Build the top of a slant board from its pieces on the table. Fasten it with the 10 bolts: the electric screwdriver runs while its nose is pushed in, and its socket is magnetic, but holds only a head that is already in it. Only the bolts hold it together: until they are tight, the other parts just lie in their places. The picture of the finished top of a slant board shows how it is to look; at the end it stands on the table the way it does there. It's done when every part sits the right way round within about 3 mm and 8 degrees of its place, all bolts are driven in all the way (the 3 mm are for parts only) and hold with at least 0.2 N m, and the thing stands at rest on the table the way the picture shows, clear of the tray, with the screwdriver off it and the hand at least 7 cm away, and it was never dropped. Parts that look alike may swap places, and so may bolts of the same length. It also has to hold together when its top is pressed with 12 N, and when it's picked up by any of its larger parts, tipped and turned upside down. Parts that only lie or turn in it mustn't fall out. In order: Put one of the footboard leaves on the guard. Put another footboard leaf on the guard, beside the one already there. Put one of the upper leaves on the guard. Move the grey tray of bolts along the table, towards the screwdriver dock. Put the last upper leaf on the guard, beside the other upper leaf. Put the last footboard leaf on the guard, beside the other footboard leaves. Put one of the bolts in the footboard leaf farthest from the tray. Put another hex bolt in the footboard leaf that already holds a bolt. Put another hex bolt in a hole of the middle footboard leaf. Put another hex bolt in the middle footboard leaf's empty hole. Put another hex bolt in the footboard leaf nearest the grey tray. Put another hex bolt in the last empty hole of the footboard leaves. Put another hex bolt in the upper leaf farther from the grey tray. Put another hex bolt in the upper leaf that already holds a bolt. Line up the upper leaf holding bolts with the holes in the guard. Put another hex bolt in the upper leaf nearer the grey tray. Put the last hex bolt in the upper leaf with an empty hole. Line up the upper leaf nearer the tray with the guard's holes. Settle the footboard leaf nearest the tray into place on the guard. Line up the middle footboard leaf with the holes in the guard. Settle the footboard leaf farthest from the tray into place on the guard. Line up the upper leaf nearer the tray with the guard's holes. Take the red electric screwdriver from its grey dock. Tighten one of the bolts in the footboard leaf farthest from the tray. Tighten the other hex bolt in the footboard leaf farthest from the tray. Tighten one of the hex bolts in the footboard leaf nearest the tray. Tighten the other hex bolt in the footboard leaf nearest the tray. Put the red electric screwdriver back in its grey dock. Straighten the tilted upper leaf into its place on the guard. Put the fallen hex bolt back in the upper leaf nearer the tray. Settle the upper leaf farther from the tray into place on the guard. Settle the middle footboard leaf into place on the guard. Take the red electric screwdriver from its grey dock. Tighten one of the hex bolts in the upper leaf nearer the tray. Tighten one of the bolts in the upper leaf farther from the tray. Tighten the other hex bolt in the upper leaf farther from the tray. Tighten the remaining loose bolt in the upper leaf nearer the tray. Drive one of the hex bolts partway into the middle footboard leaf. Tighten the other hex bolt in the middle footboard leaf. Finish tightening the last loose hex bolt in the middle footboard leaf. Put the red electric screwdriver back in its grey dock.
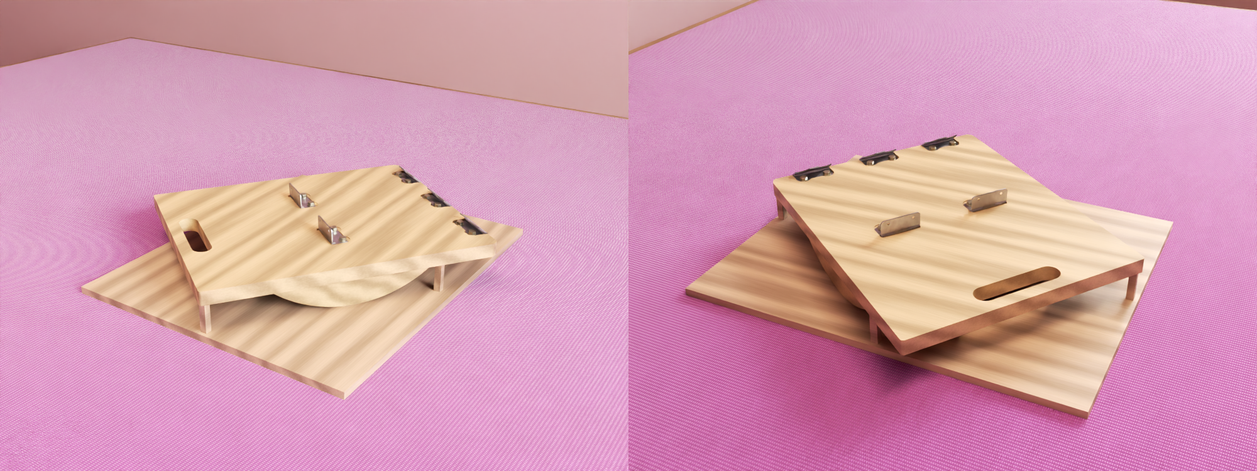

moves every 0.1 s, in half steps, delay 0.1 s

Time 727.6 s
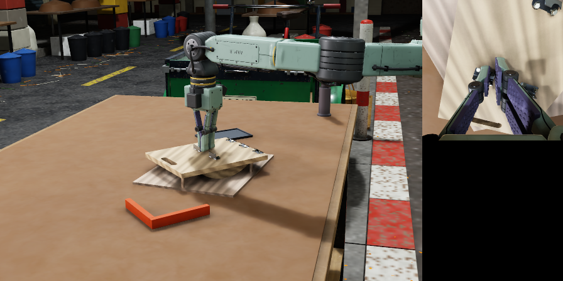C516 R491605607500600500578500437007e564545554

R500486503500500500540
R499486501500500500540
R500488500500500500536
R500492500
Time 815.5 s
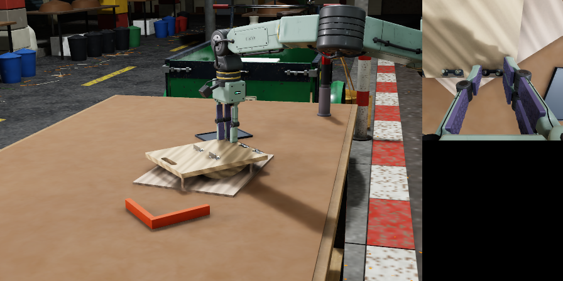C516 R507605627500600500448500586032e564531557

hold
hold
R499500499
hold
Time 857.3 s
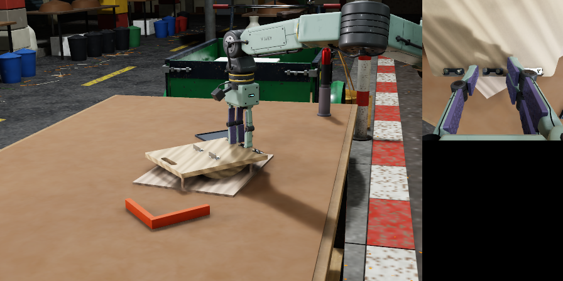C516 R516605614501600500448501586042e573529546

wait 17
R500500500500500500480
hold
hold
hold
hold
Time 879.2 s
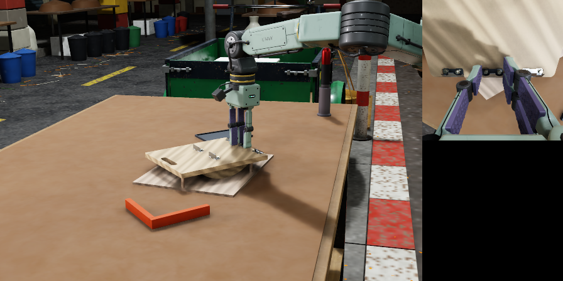C516 R516605614500600499448501586032e573528546

hold
hold
hold
hold
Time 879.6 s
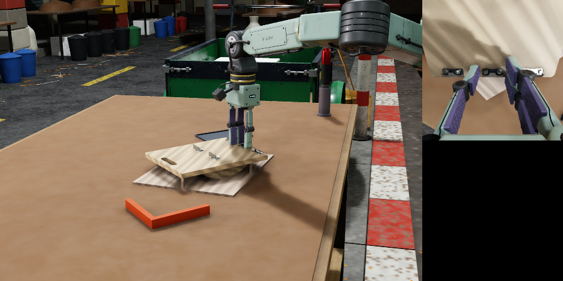C516 R516605614499600498448501586039e573528546

R500498500
R499492499
R497486500500500500505
R497482500
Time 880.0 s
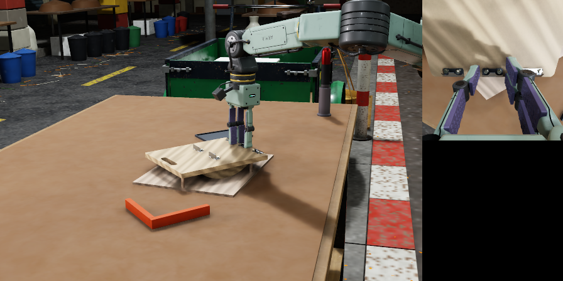C516 R516604614499600498448501586039e573528546

R499482501
hold
hold
hold
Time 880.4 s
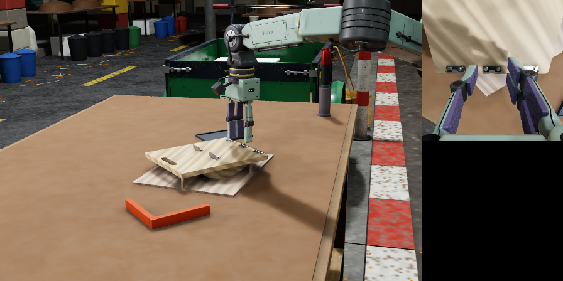C516 R515601614499600498448501586044e574526547

hold
hold
hold
hold
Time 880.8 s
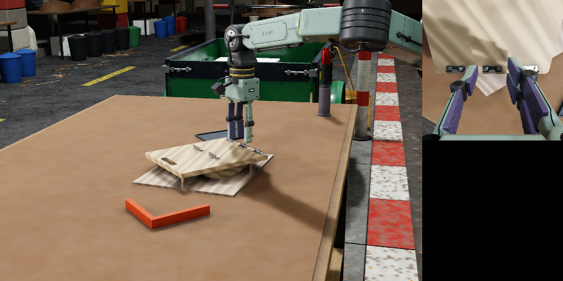C516 R515601614499600498448501586044e574526547

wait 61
R500500500500500500465
R506492497
R516480493
R536478479501500499500e529492472
R560486464
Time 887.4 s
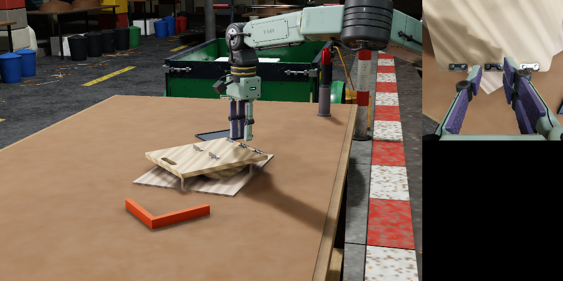C516 R517599613499600499448501586028e575525546

R573500457
R571510461501500499500
R551522472
R526530486
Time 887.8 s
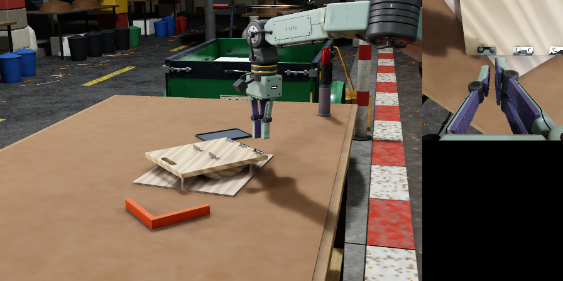C516 R530599606499600499448500586007e586523536

R506526497
R501514501
hold
hold
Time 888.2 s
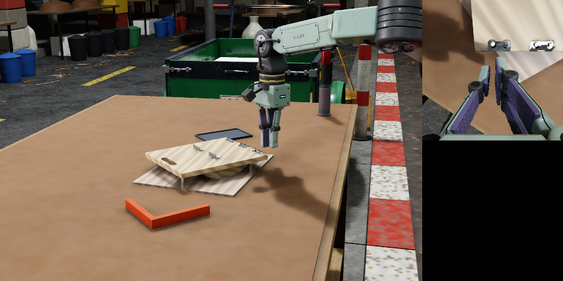C516 R534603604500600500448500586007e588525534

hold
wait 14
R500508500
R499518499
R497520497
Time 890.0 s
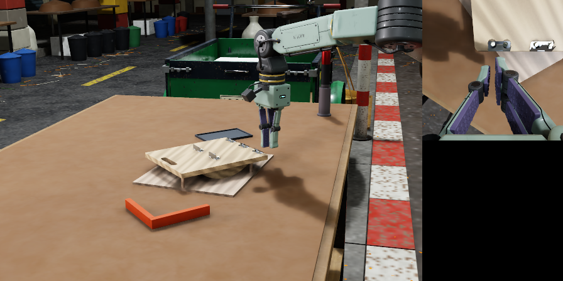C516 R534604604500600500448500586007e588525534

R496514496
R496506496
hold
R496500499
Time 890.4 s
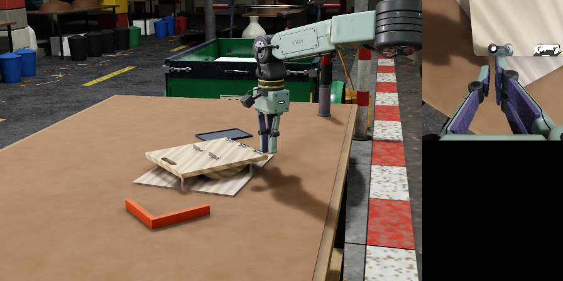C516 R533607603500600500448500586007e587527534

R496500499500500500513
R500500500
R504498501
R506486503
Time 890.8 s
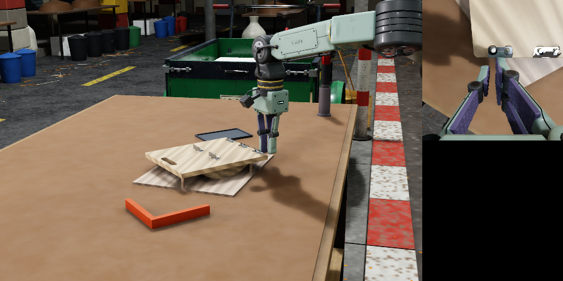C516 R532607603500600500448500586012e587527534

R500476500500500500521
R469482491
R435494482
R445508487
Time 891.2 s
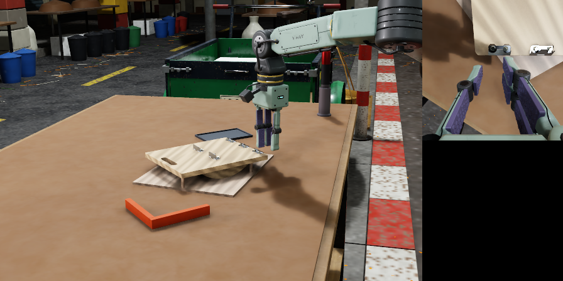C516 R531603602500600500448500586035e587526534

R475514494
R497510500
R500504500
hold
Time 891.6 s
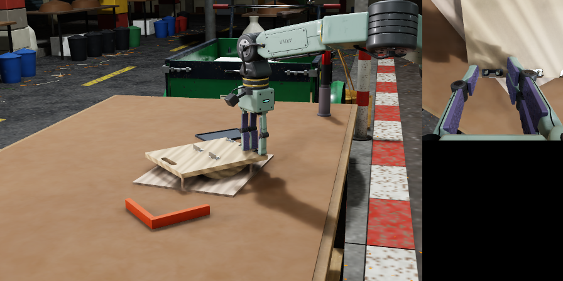C516 R523605601500600500448500586042e584528536

hold
hold
hold
hold
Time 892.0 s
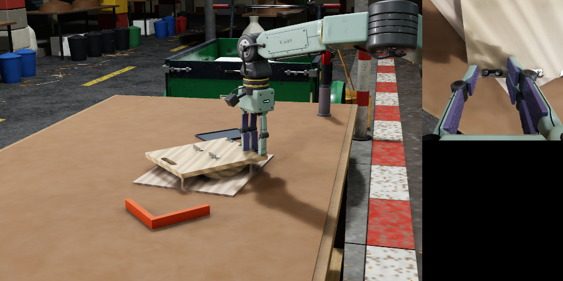C516 R523605601500600500448500586042e584528536

hold
hold
hold
hold
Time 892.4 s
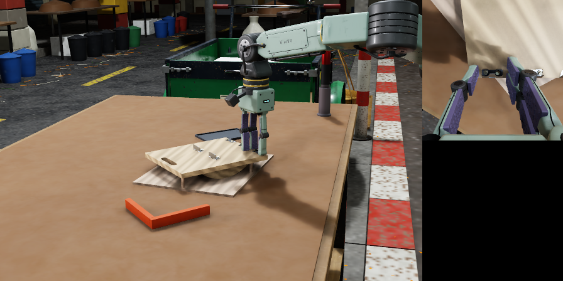C516 R523605601500600500448500586042e584528536

hold
hold
hold
hold
